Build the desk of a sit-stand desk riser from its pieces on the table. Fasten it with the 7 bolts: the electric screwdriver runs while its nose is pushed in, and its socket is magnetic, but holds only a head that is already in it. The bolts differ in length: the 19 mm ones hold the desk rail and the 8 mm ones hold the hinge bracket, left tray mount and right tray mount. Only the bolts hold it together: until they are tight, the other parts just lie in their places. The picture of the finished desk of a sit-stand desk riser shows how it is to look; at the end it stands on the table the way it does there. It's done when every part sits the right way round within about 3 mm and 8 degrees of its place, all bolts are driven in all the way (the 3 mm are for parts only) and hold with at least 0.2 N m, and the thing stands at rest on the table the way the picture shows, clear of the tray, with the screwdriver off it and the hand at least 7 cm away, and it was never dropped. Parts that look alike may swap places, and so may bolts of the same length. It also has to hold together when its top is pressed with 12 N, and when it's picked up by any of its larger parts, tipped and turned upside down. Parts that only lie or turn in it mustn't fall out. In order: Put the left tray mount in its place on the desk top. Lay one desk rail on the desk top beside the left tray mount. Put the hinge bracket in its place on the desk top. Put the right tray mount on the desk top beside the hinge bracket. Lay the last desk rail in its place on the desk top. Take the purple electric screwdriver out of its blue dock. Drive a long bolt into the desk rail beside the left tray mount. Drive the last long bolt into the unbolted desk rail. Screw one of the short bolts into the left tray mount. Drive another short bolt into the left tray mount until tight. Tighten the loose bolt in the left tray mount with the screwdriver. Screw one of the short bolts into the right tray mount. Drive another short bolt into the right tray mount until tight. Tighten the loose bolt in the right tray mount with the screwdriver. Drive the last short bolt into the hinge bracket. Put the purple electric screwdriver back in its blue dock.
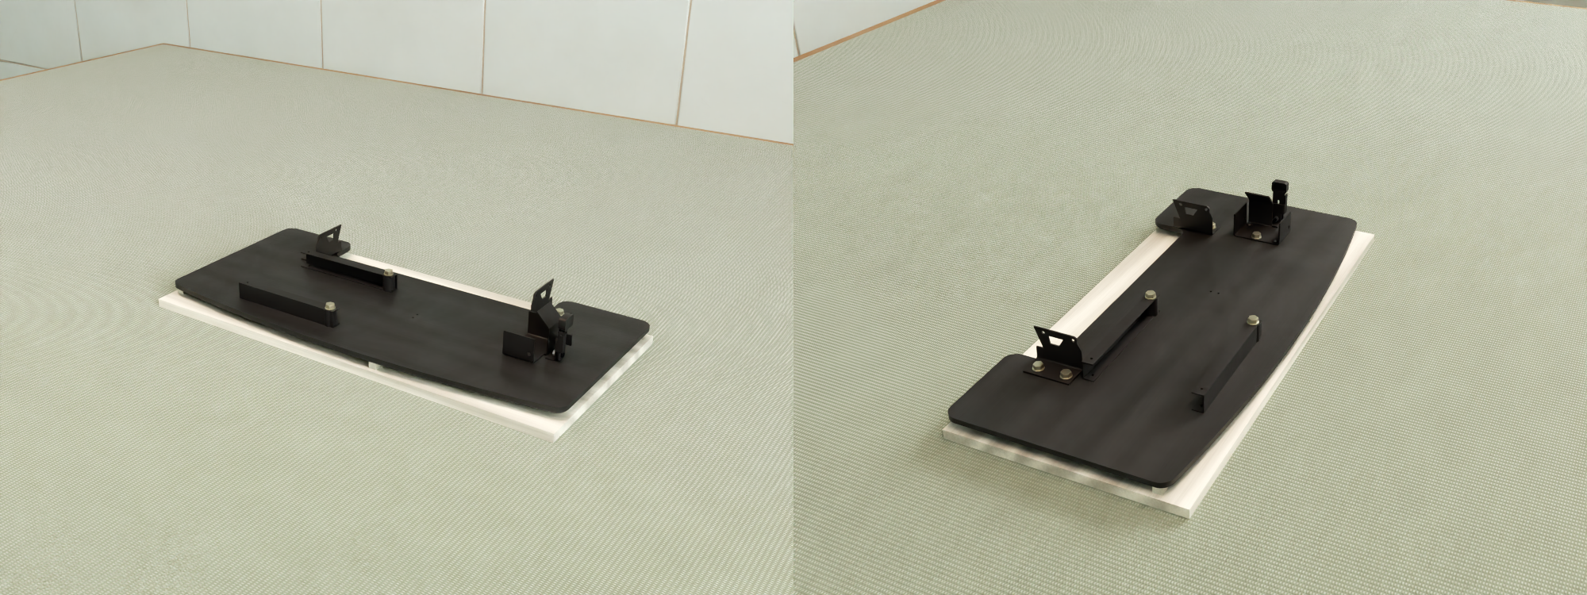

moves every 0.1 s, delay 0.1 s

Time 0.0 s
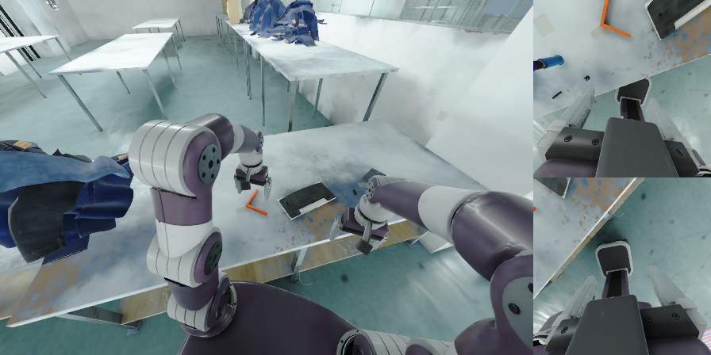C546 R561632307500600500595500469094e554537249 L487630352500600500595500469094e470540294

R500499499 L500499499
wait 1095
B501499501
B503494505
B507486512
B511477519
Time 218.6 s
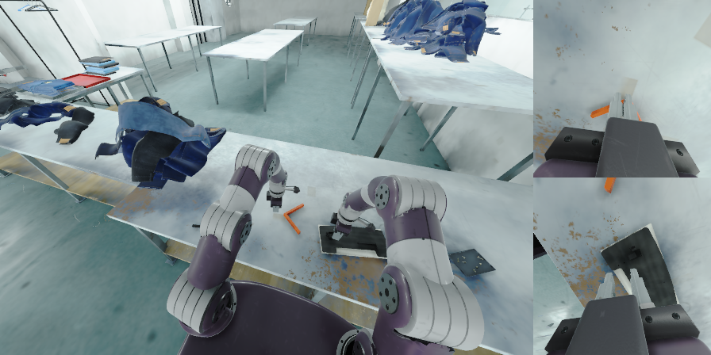C546 R575684339500600500538500592030e566570299 L510688374500600500509500600006e492577333

hold
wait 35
L499499499
L494501496500500499500
L487503493500500498503
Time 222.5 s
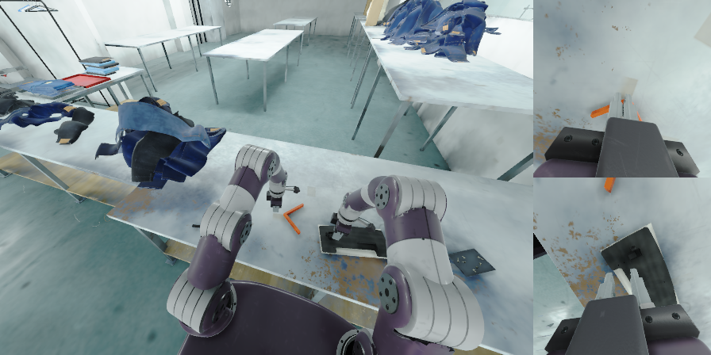C546 R574684339500600500538500592030e565570299 L510688374500600500509500600006e491577333

L477505489500501496500
L469508485499501494500
L463510483499501493500
L459510481499502493500
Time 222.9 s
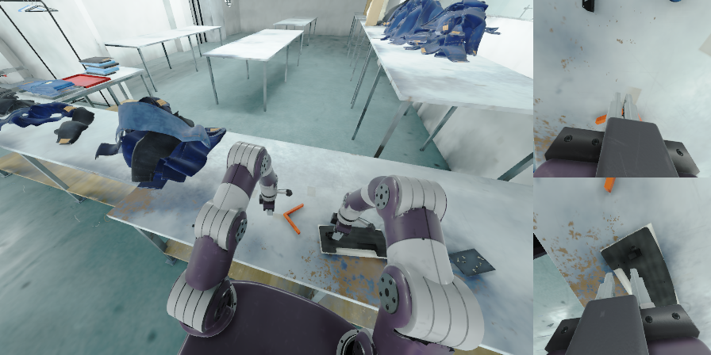C546 R574684339500600500538500592030e566570299 L499691369507600499510501600008e482575335

L458510480499502493500
L459509480499502493505
L459509480499502493500
L460510480499502494500
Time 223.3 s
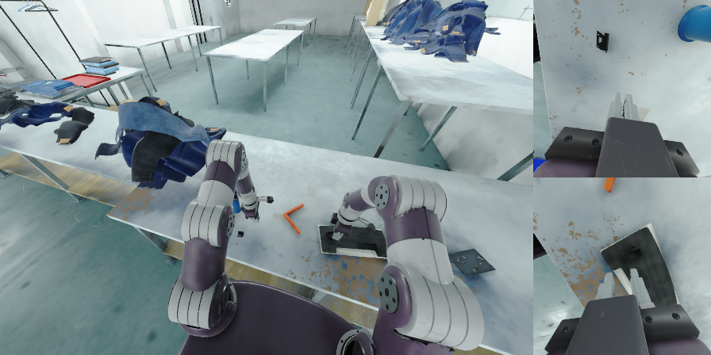C546 R575684339500600500538500592030e566570299 L482696361518598497512501599013e467575336

L468510484500501495500
L476510487500501496500
L488511491500501498500
L497513494500501499503
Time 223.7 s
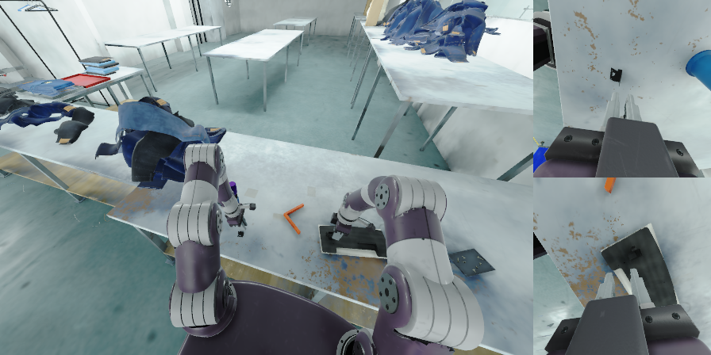C546 R575684339500600500538500592030e566570299 L470700355525597497514500599013e457579336

L501508498
L500502499500500500496
L500499499
hold
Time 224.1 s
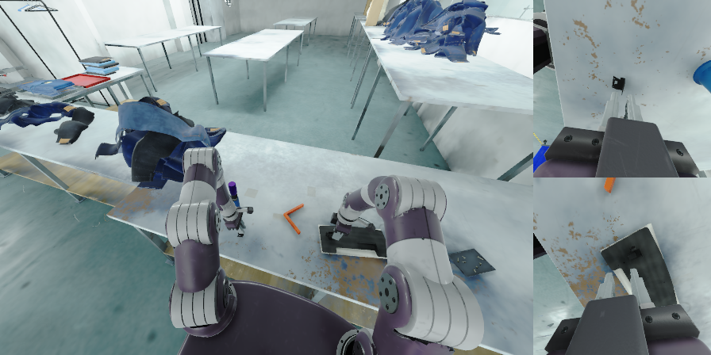C546 R575684339500600500538500592030e566570299 L469704354526597496514500599011e456581337

hold
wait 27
L500500499
L502503499
L503507499
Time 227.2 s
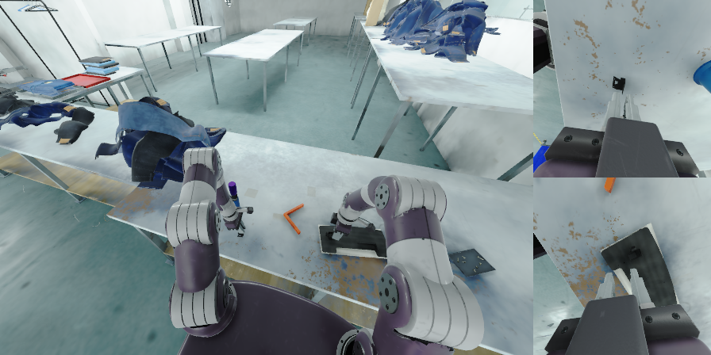C546 R575684339500600500538500592030e566570299 L469704354526597496514500599011e456582337

L503510499
L502510499
L501505499
hold
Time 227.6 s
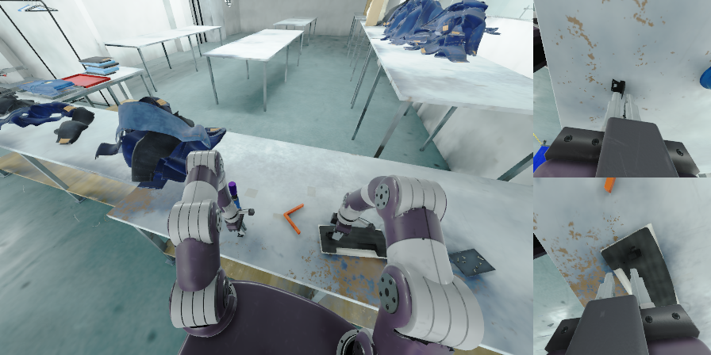C546 R575684339500600500538500592030e566570299 L470708354526597496514500599011e457585338

hold
L500499499500500500489
hold
hold
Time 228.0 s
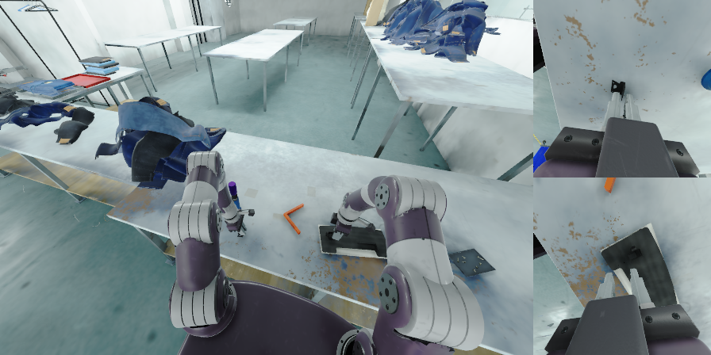C546 R575684339500600500538500592030e566570299 L470708354526597496514500599000e457585338

hold
hold
hold
hold
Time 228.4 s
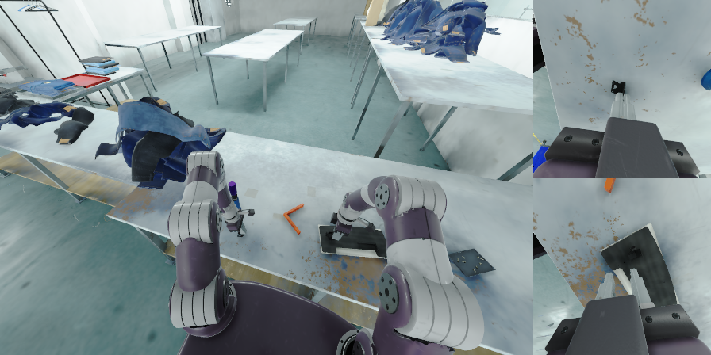C546 R575684339500600500538500592030e566570299 L470708354526597496514500599001e457585338

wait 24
R499498498501503501503 L501495499
R497497496502508503500 L502487498500499500500
R495494492502515507493 L508481496499497499500
R493491489503522510500 L519479494497494497500
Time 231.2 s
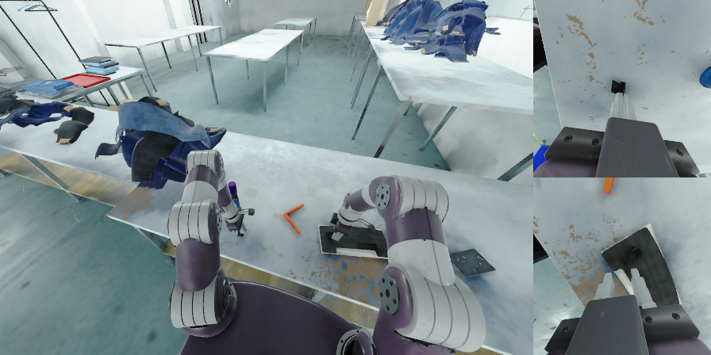C546 R574684338497600502546500589033e567569297 L471705354526596496513500599001e458581337

R491490487503528513495 L532480490495490494500
R490489485502531516500 L542481487493486492500
R489488484501533518497 L548482485492484491500
R488487484499533519500 L551483484490483491500
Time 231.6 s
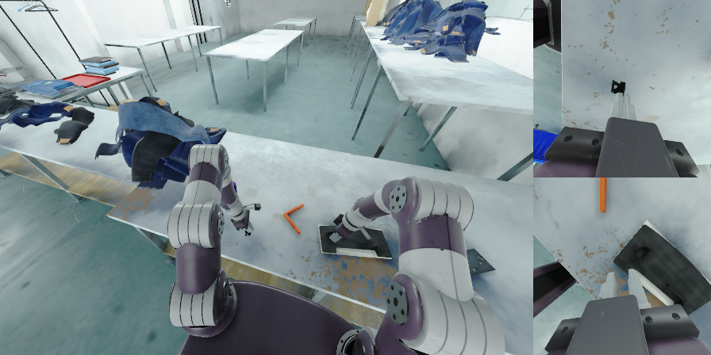C546 R570679333480597510577509563021e570564290 L485697350535594494497508600001e466575334

R488487484497532519497 L551483485489483491500
R488487484496531520500 L551483486489484490500
R488487485494530521500 L550483485489484490500
R488487485493529522500 L549482485489484491500
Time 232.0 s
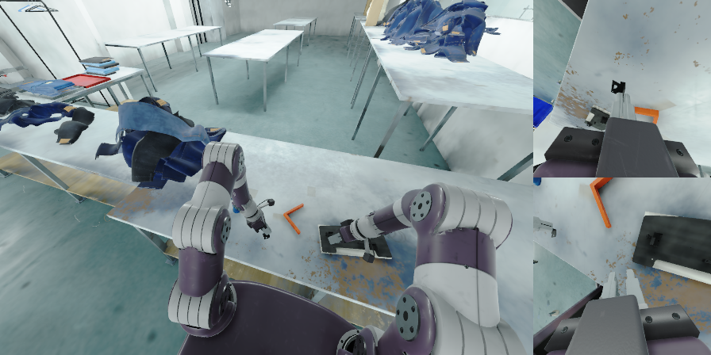C546 R565674327461590521591535521018e573562283 L507690344548587490475524594001e476573331

R488487484491528523495 L550481485488485491500
R489487484490527523500 L550480485487485491500
R489489486490524522500 L550480485486485491500
R488493490491519519500 L549481486486486491500
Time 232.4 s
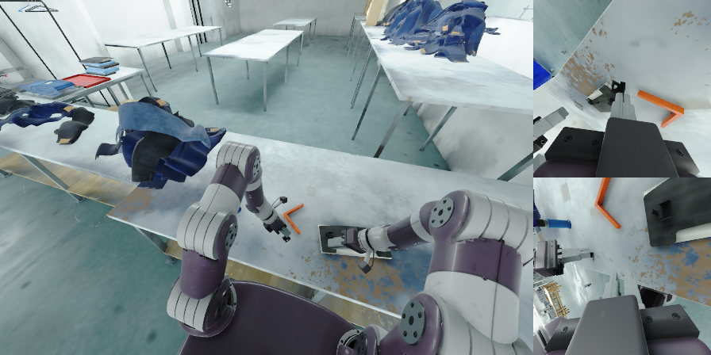C546 R560669321444577530575563479013e578561279 L528682338560579487459544580001e486570326

R487499495493513514500 L547482487486487492500
R487505500496506508500 L545483487486488492500
R490506502499502503503 L536486489488491493500
R495503501 L526490493492494495500
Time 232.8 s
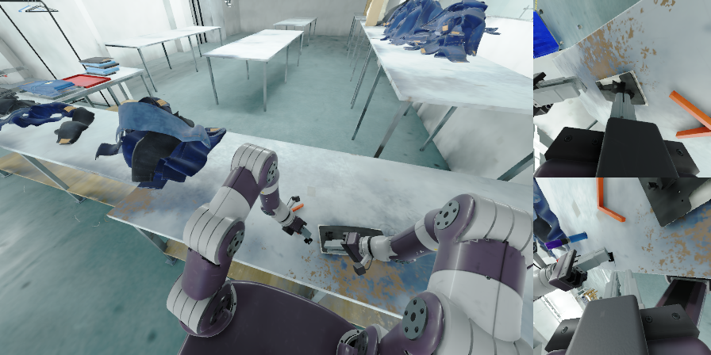C546 R555670320436570533559572462014e579564281 L547675333570570484452563561001e495570322

R498500499500500500495 L515493496495496497500
hold
hold
hold
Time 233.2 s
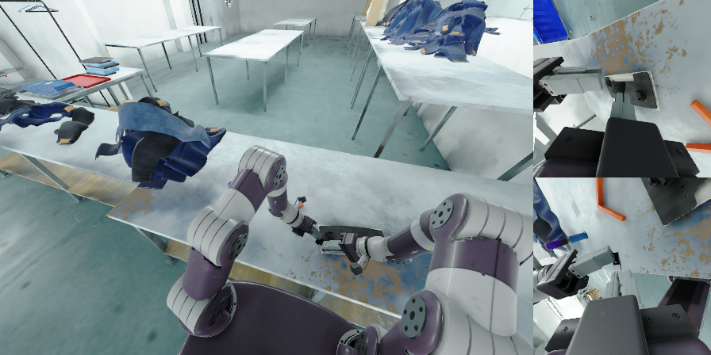C546 R554670320436569533558572462011e579564282 L553673332573566483451568555001e496570321

hold
L500499499
hold
hold
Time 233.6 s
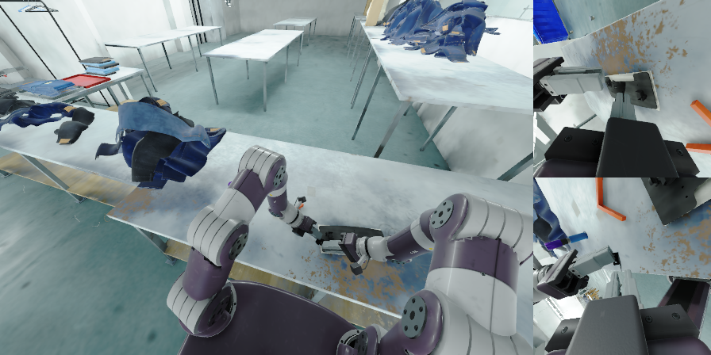C546 R554670320436569533558572462011e579564281 L553673331573566483451568555001e496570321

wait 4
R496502501
R493505502
R492507503
R492507503
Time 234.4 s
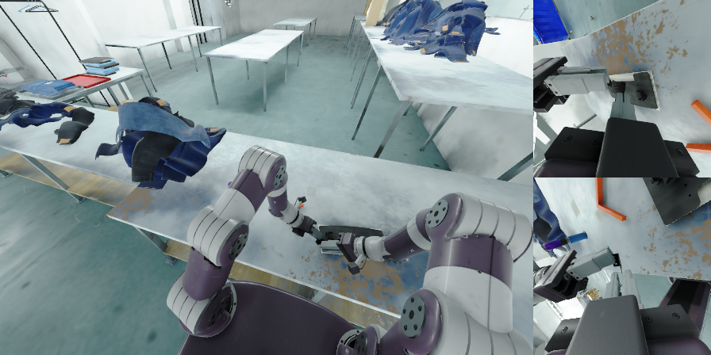C546 R552672321436569533559572462011e578566283 L553673331573566483451568555001e496570321

R492507502
R493506502
R496504501
hold
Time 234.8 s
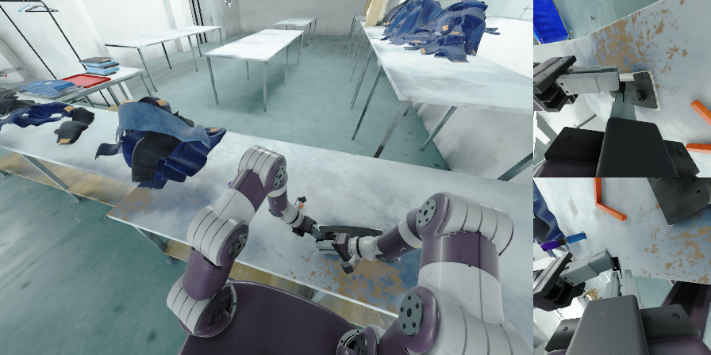C546 R550675322436569533559572462011e578568285 L553673331573566483451568555001e497570321

hold
R499499499500500500489
hold
hold
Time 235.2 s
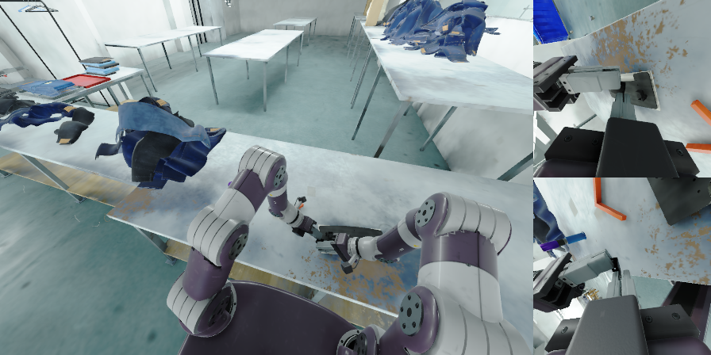C546 R550675322436569533559572462000e577568286 L553673331573566483451568555001e497570321

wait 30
L499499499500500500514
L499499499500500500508
hold
hold
hold
hold
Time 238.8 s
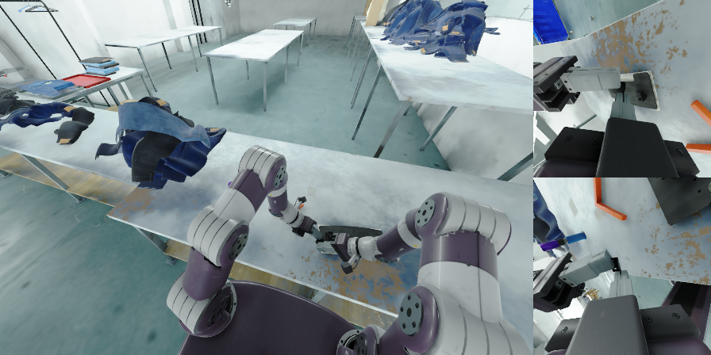C546 R550675322436569533559572462000e578568285 L553673331573566483451568555007e496570321

L497497500
L491492501
L482490503502501500504
L471492506507505501500
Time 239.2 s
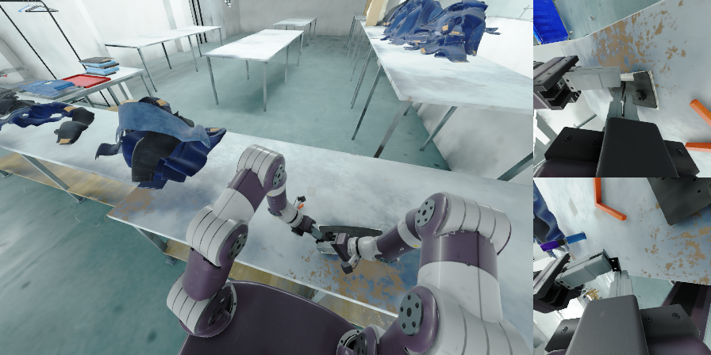C546 R549675322436569533558572462000e577568285 L550671332573566483451568555007e493568321

R500500499500500499500 L461498508512511502507
R503502501499498496500 L454505511517516504500
R507506503497496493500 L450511512520520505507
R512510504495494490500 L449513512521521505500
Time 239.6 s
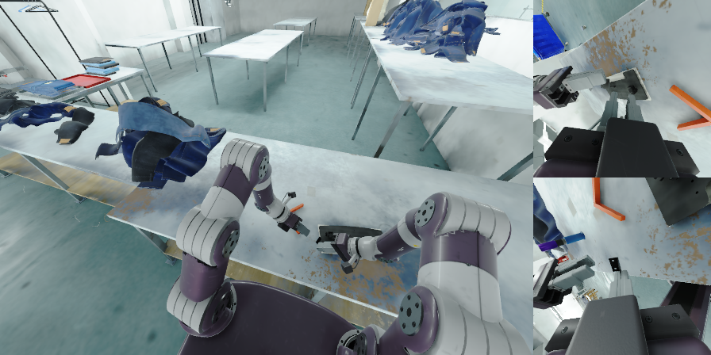C546 R550676322437571532560570462000e577568286 L536671335569571484458557571018e486565323

R515512505494493488500 L449513511520522506507
R517513505494492486500 L449513511520523506500
R519513505493491485500 L448514511519524507506
R520513506492490485500 L448515511518524507500
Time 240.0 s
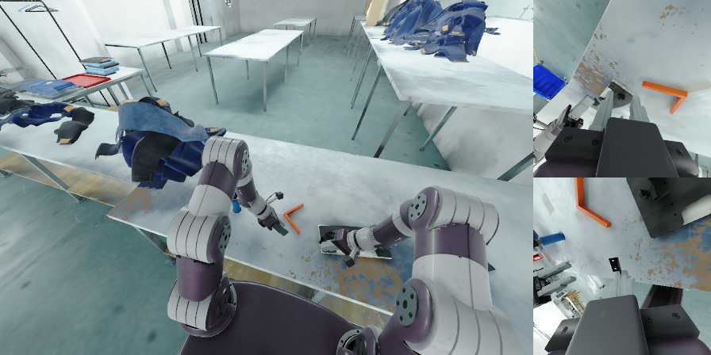C546 R557682324449584518577554465000e576569291 L512677341558580487486526595038e472566326

R520513506492490485500 L448514511517524507507
R519513505492490486500 L448514511516524507500
R519513504492490486500 L448513511516525507507
R519513505491490486500 L448513511515526508500
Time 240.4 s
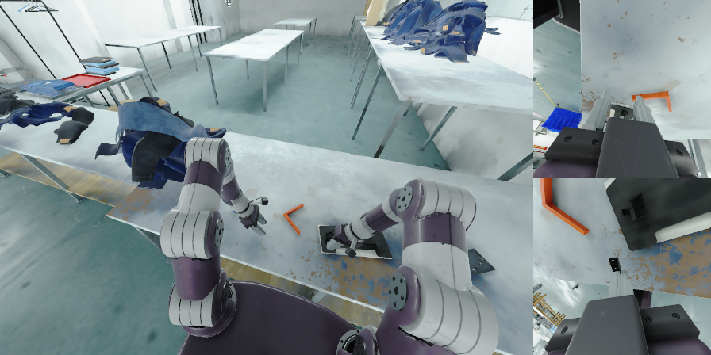C546 R566687327466594500590533472000e574572298 L490683346546588489519502598052e462568327

R520513505491490487500 L448514511514526508507
R520513505490490487500 L448514512513527508500
R519514504490490487500 L448513512512527508507
R518518504491491488500 L447513511511527509500
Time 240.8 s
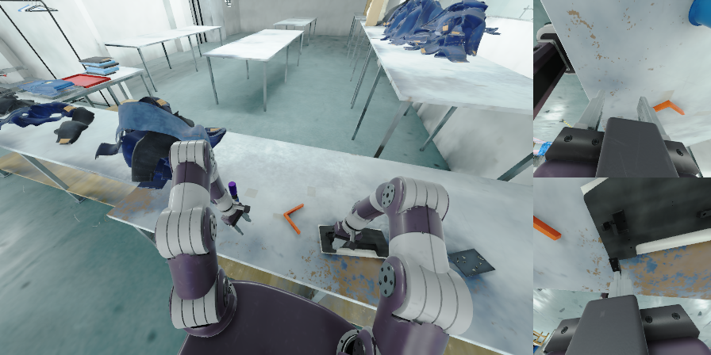C546 R574693330485597483598512483000e572579305 L468689351534594492555487583066e452571329

R515521503493493490500 L447513511510527509507e478509507
R509521501496495494500 L448513511509528509500
R503516499 L448512511509528509507
L448513510508529509500
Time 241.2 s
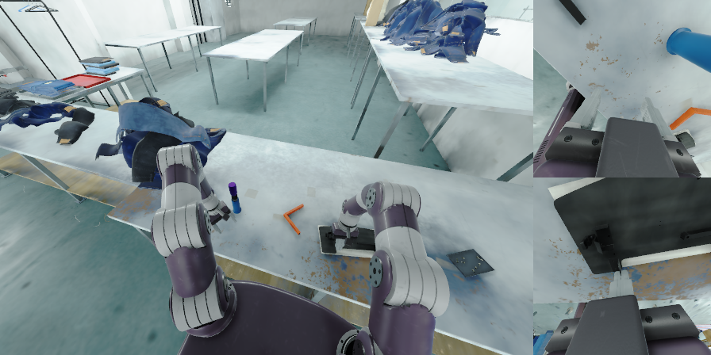C546 R580703331498597474600500492000e572589311 L447696356521598495584485552080e442577331

R500501498 L448512510507528510507
L448513511506528510500
L451512511504527510504
L457511510503524509500
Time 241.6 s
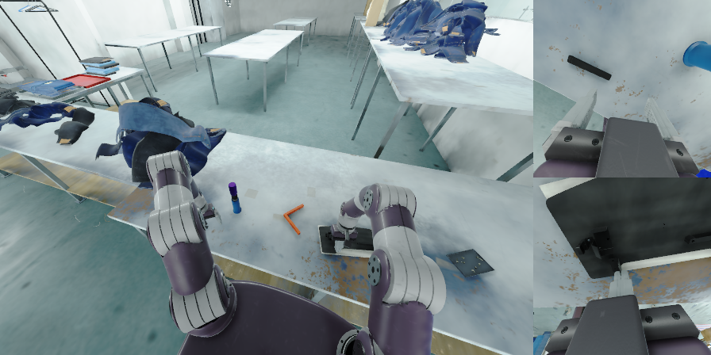C546 R580704331498597474600500492000e572589311 L425701361508600498599492513091e433584332

L467511507503518507500
L481513504502510505500
L493512502501504503500
L499507500
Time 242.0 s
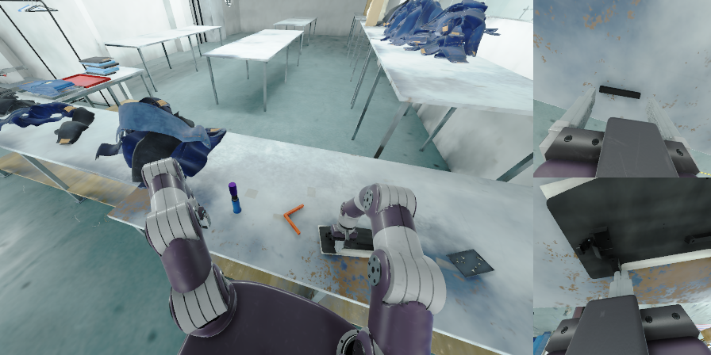C546 R580704331498597474600500492000e572589311 L413707364500600500600500491091e430589333

hold
L500499499
hold
hold
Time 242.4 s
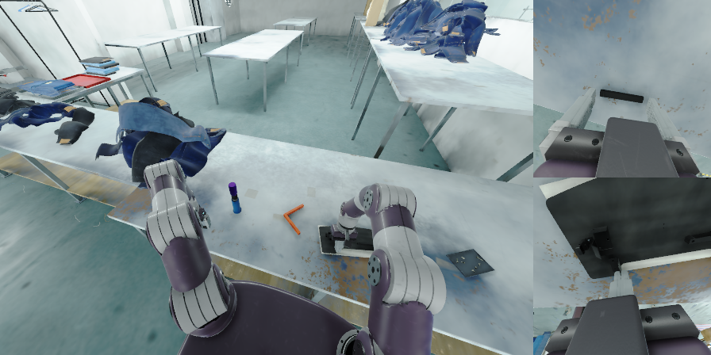C546 R580704331498597474600500492000e572589311 L413708364499600500600501491091e430590333

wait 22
R501502499
R501504498
R501504498
R501503499
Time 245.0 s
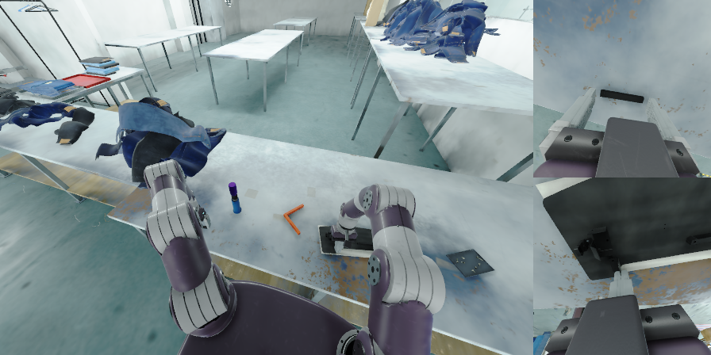C546 R580706331498597474600500492000e572590311 L413708364499600500600501491091e430590333

hold
hold
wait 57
L501502499
L501505499
